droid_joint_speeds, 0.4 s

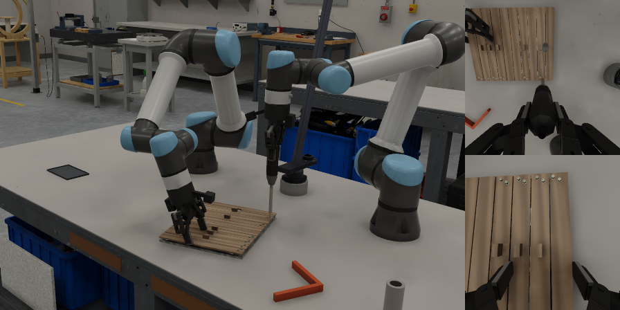R joints 25 35 95 128 69 -84, 545 45 30, -17 30 -94, 94 32 -6, 85. L joints 34 -17 121 104 90 -37, 281 109 234, 1 -1 -100, -95 -32 -1, 35. Camera 1555 1042 698, -72 -62 -29, -66 75 3

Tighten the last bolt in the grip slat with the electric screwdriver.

[0.00, 0.00, 0.00, 0.00, 0.00, 0.00, 0.00, -0.01, 0.00, 0.03, 0.03, 0.00, -0.01, 0.71]
